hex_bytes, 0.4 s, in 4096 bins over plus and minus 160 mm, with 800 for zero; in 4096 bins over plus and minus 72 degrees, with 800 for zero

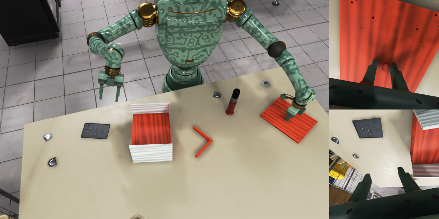R -277 925 728, -22 85 -47, 97 25 0, 62. L 691 1197 787, 0 100 0, 74 0 68, 30. Base. Camera 1219, -1 82 58, 100 2 0

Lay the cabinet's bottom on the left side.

8008008008008008006EB8018027FF800800800D1E800800800
